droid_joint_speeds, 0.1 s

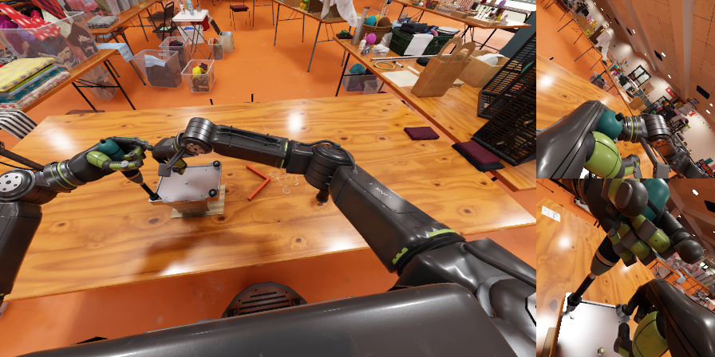R joints 72 -4 -76 75 53 -49 19, 500 237 190, 13 22 -97, 48 84 26, 5, tips 18 33 106, 18 61 108, 6 43 74, -10 40 66, -21 39 60. L joints 10 55 2 103 137 -60 20, 422 234 325, -26 -96 -1, -96 26 -2, 21, tips 15 -22 124, 15 -71 125, 6 -44 75, -10 -37 71, -21 -33 68. Torso joints 407. Base. Head -8 52. Camera 97 -7 609, 61 -9 -79, -14 -99 0

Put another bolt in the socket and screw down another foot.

[0.00, 0.00, 0.00, 0.00, 0.00, 0.00, 0.00, 0.95, 0.000, 0.000, 0.000, 0.000, 0.000, 0.000, 0.000, 0.000, 0.000, 0.000, 0.000, 0.000, 0.000, 0.000, 0.000, 0.00, 0.00, 0.00, 0.00, 0.00, 0.00, 0.00, 0.80, 0.000, 0.000, 0.000, 0.000, 0.000, 0.000, 0.000, 0.000, 0.000, 0.000, 0.000, 0.000, 0.000, 0.000, 0.000, 0.000, 0.000, 0.000, 0.00, 0.00, 0.00]
